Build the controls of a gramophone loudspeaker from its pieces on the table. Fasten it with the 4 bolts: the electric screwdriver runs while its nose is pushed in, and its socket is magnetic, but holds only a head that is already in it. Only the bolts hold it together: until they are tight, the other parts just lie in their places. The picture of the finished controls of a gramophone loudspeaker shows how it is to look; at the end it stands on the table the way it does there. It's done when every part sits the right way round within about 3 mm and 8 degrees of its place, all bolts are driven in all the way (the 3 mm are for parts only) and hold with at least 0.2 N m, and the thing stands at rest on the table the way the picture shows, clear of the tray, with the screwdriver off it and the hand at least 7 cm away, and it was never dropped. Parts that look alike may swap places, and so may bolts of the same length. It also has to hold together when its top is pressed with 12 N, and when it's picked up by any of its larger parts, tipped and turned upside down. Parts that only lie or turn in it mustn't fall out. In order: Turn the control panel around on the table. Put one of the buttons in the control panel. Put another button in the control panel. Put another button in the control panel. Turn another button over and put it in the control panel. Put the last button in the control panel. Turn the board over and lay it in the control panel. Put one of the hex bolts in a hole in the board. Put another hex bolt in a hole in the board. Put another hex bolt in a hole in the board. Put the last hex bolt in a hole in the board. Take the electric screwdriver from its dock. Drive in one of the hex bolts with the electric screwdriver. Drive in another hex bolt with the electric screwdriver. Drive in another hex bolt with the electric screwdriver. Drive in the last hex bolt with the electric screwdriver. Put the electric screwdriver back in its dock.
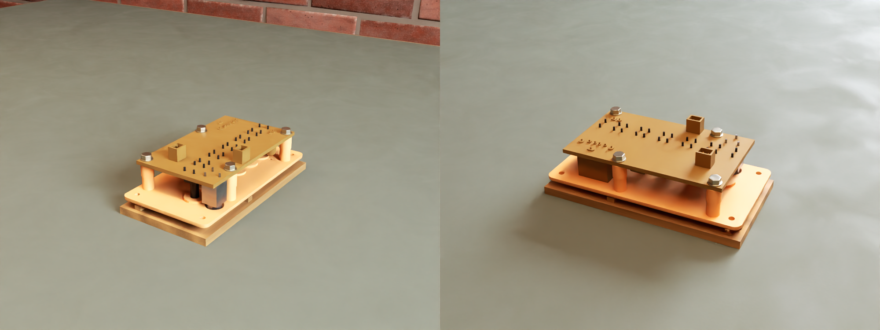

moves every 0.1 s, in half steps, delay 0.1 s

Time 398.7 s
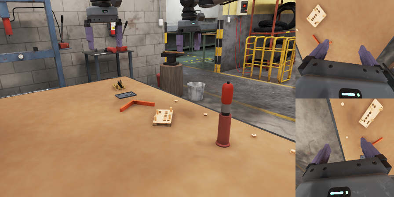C520 R546530496500600500415500447094e623465449 L462517439500600500415500447094e532471381

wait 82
B501499502
B502496507
B504492514
B506488520
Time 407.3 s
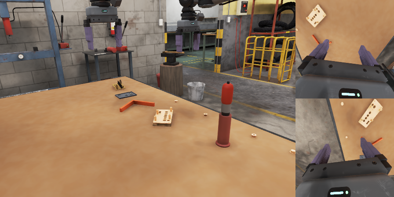C520 R545530496500600500417500445094e623465451 L462517437500600500417500445094e533471381

B508485527
B511481534
B513478540
B514475545
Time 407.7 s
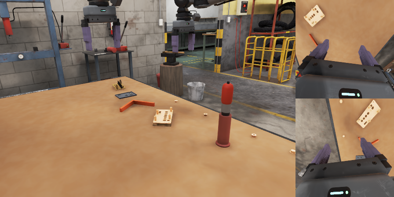C520 R538530496500600500423500436094e620465460 L462517430500600500423500437094e538471381

B516472551
B518469556
B520466561
B521464565
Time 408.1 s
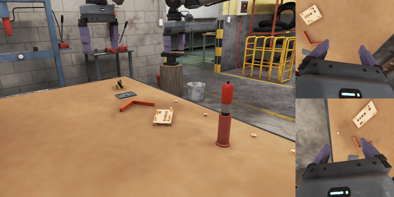C520 R527530496500600500435500424094e614465474 L463517417500600500435500424094e546471382

B523462569
B524460573
B525458576
B526457578
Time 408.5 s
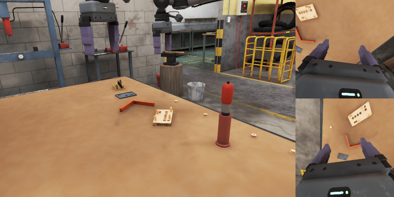C520 R513530492500600500454500411094e603465490 L468517401500600500453500411094e557471386

B527457580
B527456581
B527455582
B528455582
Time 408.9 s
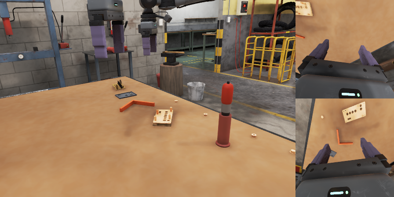C520 R499530484500600500477500403094e586465505 L478517385500600500477500403094e568471392

B528456582
B527457580
B526457579
B525458577
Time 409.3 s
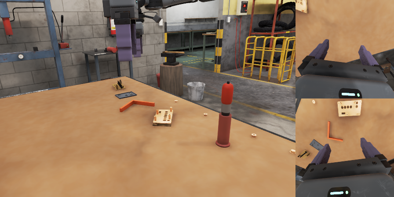C520 R487530473500600500502500400094e566465515 L491517372500600500502500400094e577471401

B525459575
B524461571
B522463567
B520465563
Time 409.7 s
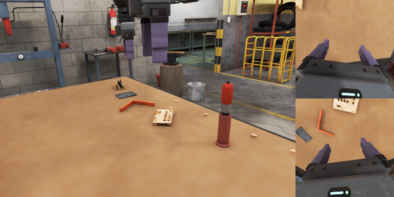C520 R478530461500600500524500403094e546465519 L506517363500600500524500403094e582471411

B519467559
B518470554
B516474549
B513477543
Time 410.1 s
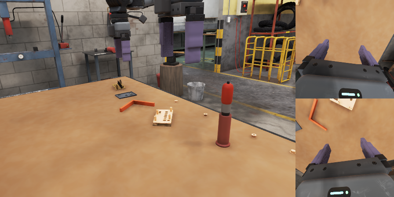C520 R474530451500600500541500409094e531465520 L518517359500600500541500409094e585471419

B511479537
B509482530
B507487524
B505491517
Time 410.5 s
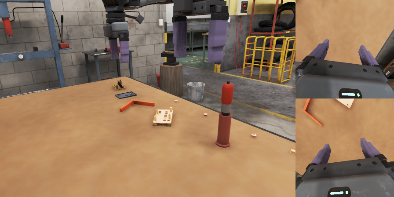C520 R472530444500600500549500413094e523465519 L525518358500600500549500413094e586471424

B504494511
hold
hold
hold
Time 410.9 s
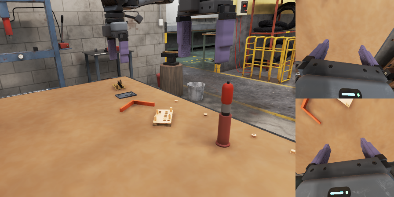C520 R472530443500600500551500414094e521465519 L526517357500600500551500414094e586471425

hold
hold
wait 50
R498500499499496502500
R492500497499490504500
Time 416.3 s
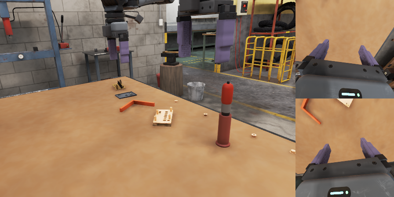C520 R472530443500600500551500414094e521465519 L526517357500600500551500414094e586471425

R486500496499484509500
R480500494497476512500
R477500492496468517500
R473500490497460519500e491502513
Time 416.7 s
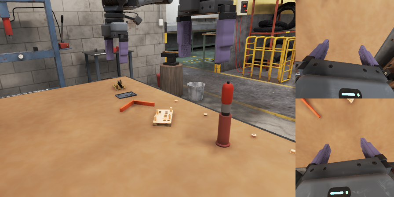C520 R469530442492600497564503423094e518465521 L526517357500600500551500414094e586471425

R471502486497454522500
R472502484500448526500e486504517
R468500486502440530500
R472500481503434531500e482504524
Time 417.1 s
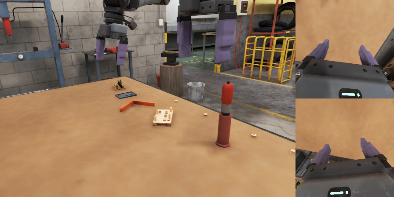C520 R462530438476597490586517452094e515466525 L526518357500600500551500414094e586471425

R472500481507428533500e482502524
R477500480509424537500e478500529
R479500481511420541500e474500536
R481500482513414545500e469500539
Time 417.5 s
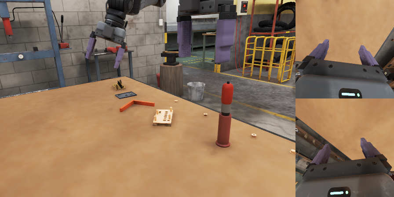C520 R456530434460589477590543507094e510466531 L526517357500600500551500414094e586471425

R481498485516410549500e465496546
R481492490517406554500e457490553
R484490499516404559500e451484563
R493492510518402560500e445478572
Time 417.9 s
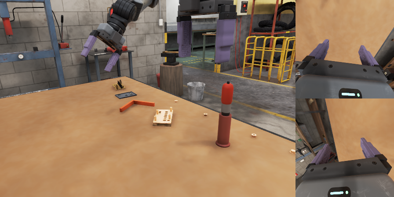C520 R452529431451574455541566563094e500463542 L526517357500600500551500414094e586471425

R506498523518400560500e445472576
R521506540519402558500
R535514556518406553500e455464578
R545520570516408549500
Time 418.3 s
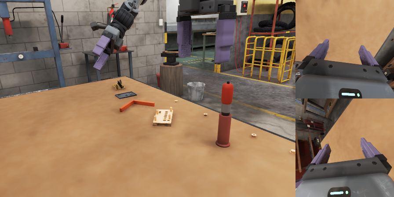C520 R455529438463562431456554572094e489456559 L526517357500600500551500414094e586471425

R553524586513412545500
R556526600510418540500
R559524606505424532500
R560520609501432527500
